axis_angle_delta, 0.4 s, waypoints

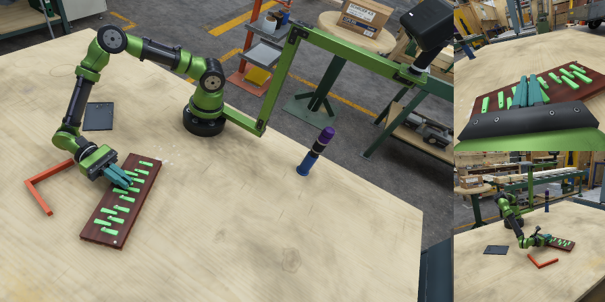R 406 11 814, -5 98 -17, 100 5 0, 6. Camera 654 378 1460, -62 -24 -74, -53 83 18

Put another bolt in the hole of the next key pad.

position: 0.0 0.0 -0.7; gripper: 0.0
